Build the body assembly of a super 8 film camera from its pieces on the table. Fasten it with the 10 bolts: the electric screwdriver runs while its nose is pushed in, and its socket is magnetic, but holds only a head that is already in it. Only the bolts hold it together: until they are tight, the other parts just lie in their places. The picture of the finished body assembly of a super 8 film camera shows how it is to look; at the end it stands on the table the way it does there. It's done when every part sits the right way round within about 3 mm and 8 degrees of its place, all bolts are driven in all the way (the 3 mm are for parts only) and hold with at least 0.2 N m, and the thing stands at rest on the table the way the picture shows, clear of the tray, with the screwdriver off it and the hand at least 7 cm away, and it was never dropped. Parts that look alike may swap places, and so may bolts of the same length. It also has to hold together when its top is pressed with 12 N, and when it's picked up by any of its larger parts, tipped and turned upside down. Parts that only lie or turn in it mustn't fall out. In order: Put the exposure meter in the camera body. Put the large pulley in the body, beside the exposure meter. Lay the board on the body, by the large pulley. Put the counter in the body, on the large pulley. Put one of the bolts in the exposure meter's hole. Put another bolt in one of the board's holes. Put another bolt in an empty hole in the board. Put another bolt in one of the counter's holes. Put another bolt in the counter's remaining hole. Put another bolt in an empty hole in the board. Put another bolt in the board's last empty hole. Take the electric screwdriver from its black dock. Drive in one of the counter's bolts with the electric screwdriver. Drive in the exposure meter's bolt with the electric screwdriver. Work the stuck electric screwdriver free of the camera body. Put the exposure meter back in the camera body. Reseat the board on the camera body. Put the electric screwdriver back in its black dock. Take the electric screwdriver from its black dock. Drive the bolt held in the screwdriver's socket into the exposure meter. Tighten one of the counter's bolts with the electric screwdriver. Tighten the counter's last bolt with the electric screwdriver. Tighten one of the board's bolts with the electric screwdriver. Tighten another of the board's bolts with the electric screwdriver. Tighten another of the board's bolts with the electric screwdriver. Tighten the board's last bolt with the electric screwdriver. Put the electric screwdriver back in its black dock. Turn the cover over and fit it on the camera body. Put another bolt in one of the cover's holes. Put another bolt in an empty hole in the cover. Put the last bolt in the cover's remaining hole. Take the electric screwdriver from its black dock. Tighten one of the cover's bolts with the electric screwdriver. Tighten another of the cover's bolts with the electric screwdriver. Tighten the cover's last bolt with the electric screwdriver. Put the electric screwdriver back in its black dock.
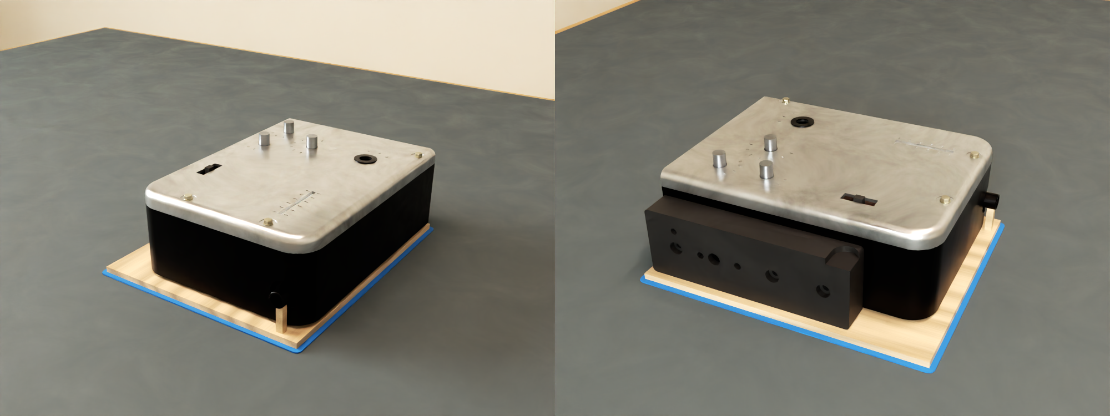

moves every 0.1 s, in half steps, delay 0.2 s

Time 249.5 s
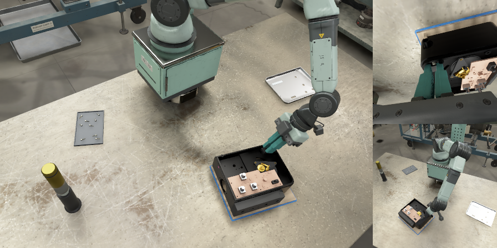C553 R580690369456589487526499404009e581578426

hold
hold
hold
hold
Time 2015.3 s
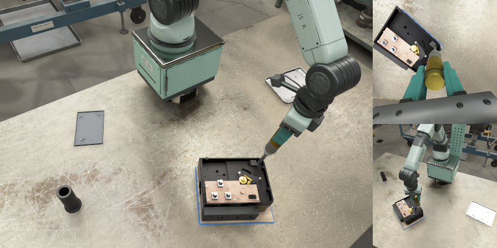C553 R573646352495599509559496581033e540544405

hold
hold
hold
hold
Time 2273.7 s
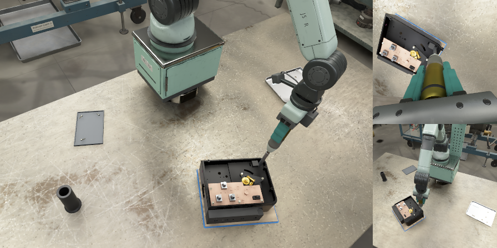C553 R576655358490599492570512570034e541543407

R496500498500498496500
R495500496501500494500
R495500496501500494500
R493498497501500494500
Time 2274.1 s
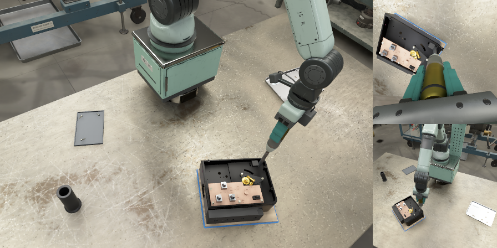C553 R575655358493599493570510571034e540542408

hold
R498498501498500497500
R500500504496500498500
R501502506494498499500
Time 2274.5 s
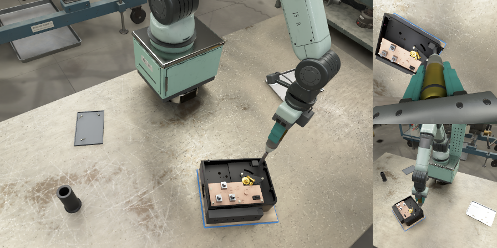C553 R575655358495600493570508570034e538541407

R503502508493498500500
R501502506493500497500
R498502504
R498502501497500495500
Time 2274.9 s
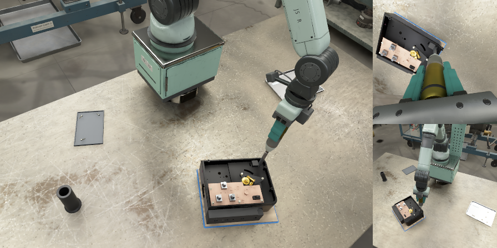C553 R575655359495599490570511570034e539540409

R496500498500500493500
R497500495503500493500
R496500493503500493500
R497500495503498493500
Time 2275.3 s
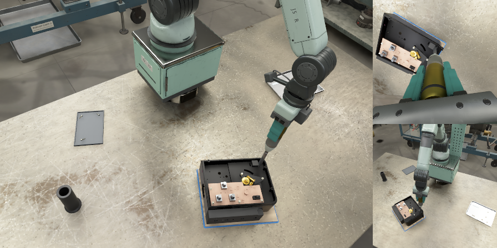C553 R574655359496600491571509570034e537540409

R498500497
R497502499499500494500
R498500504496500493500
R498500504
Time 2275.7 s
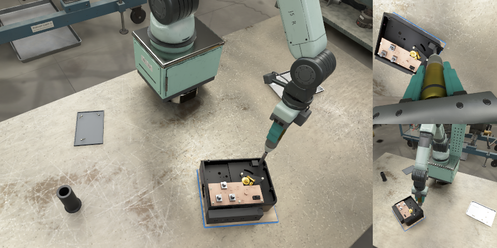C553 R573655358497600493570507571034e536540407

R499500503497500495500
hold
R500502500
hold
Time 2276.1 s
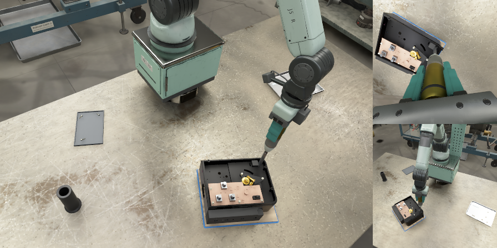C553 R573655359498600491570508571034e536540408

hold
hold
hold
hold
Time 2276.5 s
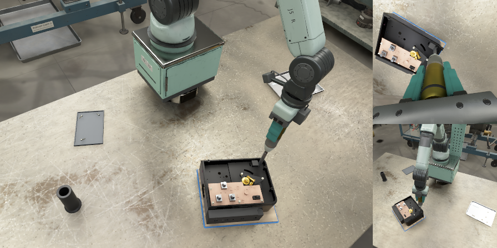C553 R573655359498600491570508571034e536540408

hold
R498502501
R499500503497500495500
R500500507495500496500
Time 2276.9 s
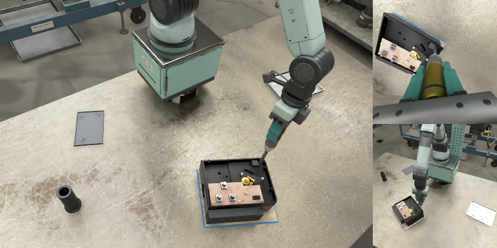C553 R573655359498600491570508571034e536540408

R500498504495500496500
hold
R496498498500500493500
R497498495503500493500
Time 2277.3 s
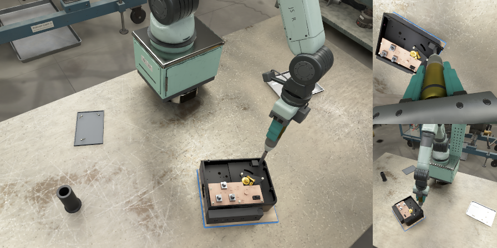C553 R574655359497599490570509570034e537539409

R496498493503500493500
R496498493503500493500
hold
hold
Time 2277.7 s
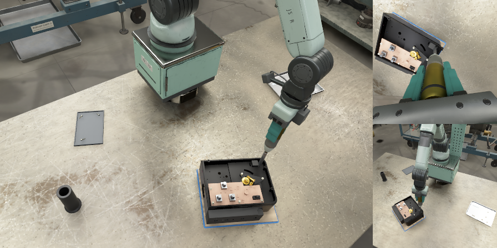C553 R573655358499600493570506571034e535540407

R499498503498500497500
R500498504495500496500
R500498507493500497500
R500500507493500497500
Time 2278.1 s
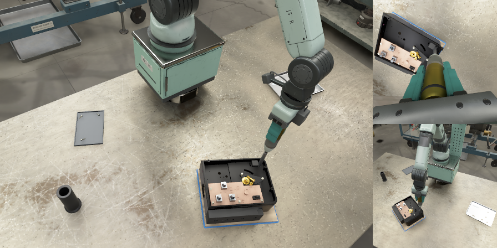C553 R573655358498600492570507571034e535540407

hold
hold
R496498498501500494500
R496498493503500493500
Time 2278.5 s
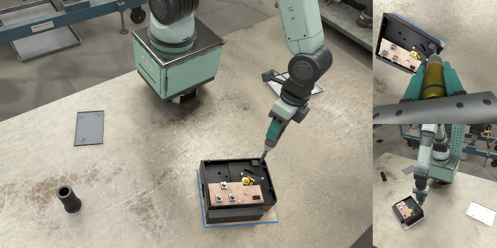C553 R573655359498599490570509570034e536539409

R496498493504500495500
R496498493504500495500
hold
hold
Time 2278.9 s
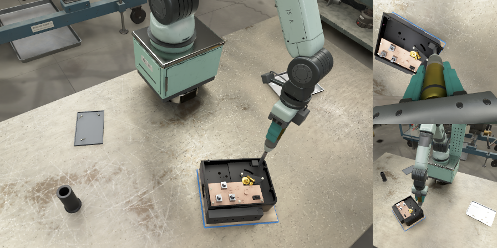C553 R573655358499600493570506571033e535540407

R497498502498500497500
R498498504495498496500
R498498504
hold
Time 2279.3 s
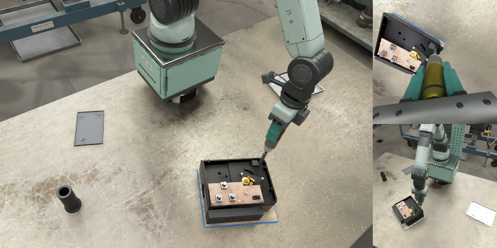C553 R573655358499600492570506571033e535540407

R497500499
hold
hold
hold
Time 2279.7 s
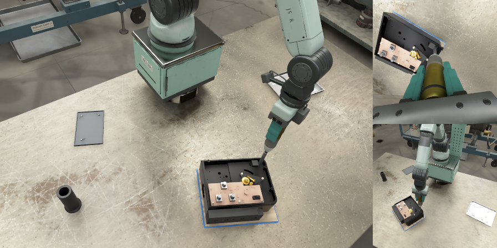C553 R573655359499600491570507571033e535540408

hold
hold
hold
hold
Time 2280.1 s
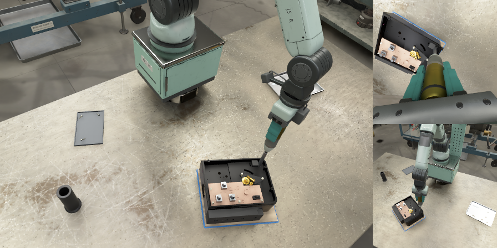C553 R573655359499600491570507571033e535540408

R497500502
R499498506495500496500
hold
R497500502
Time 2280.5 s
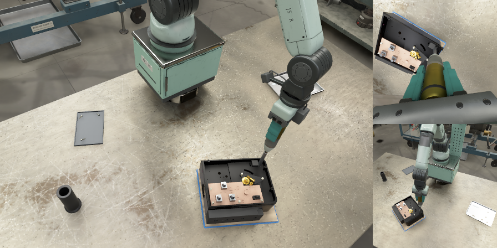C553 R573655359499600491570507571033e535539408

R496500498500500496500
R495500496504500495500
R496498493506500494500
R495498492506500494500
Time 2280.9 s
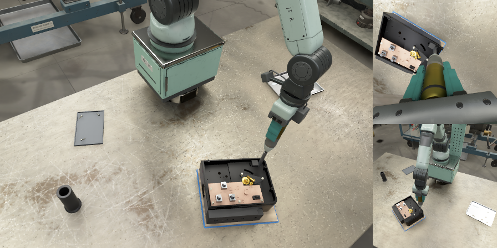C553 R573655359499600491570507571033e536539409

hold
R496498498502502496500
R497498502500502496500
R496500505498500497500
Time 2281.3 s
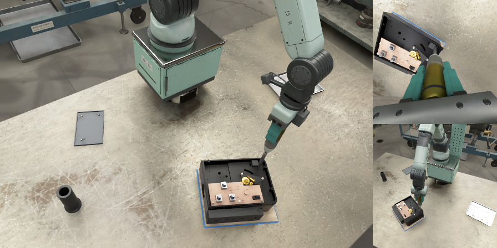C553 R573655358499600494570505571033e535540406

R497500507495500496500
R497500507495500496500
R496498505
hold
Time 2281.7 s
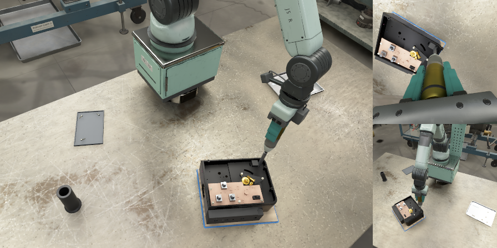C553 R573655359499600491570507571033e535539408

R497498499
R497498495504500495500
R496500490507500496500
R496500490507500496500
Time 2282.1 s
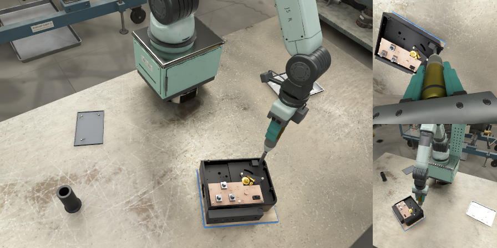C553 R573655358500600492570506571033e535539408

R497498495505500497500
hold
R497498502500500496500
R496498505498500497500
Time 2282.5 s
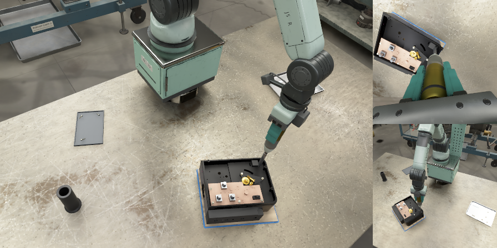C553 R573655357500600495570504571033e534540406

hold
R497500502500500496500
hold
hold
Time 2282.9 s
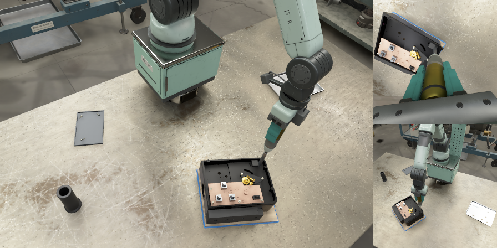C553 R573655358500600493570505571033e534540407

hold
hold
hold
hold
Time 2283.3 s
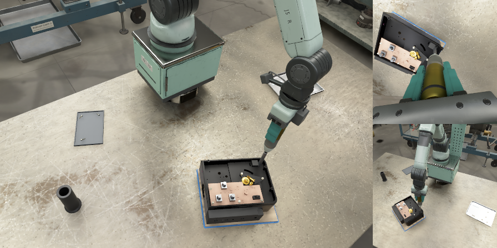C553 R573655358500600493570505571033e534540407

hold
hold
R497498502500500496500
R497498507498500497500
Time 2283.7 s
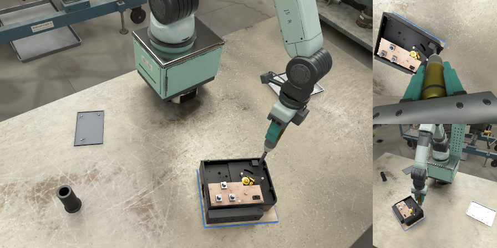C553 R573655358500600493570505571033e534540407

R497500507496500498500
hold
R494500499501500494500
R494498494504500495500
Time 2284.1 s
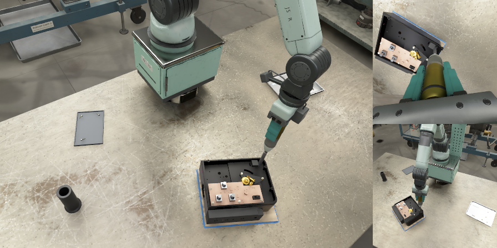C553 R573655359499600491570507571033e535539408

R495498492507502496500
R496500490507502496500
R496498493505500497500
hold
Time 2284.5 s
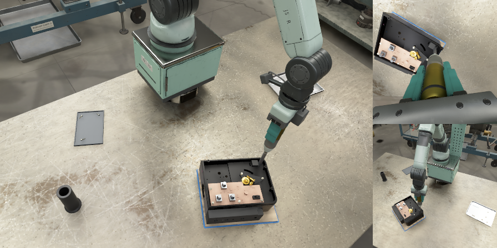C553 R572654358500600494570504571033e534540407

R496500500
R498500504498500497500
R497498507495500496500
R495498508495500496500
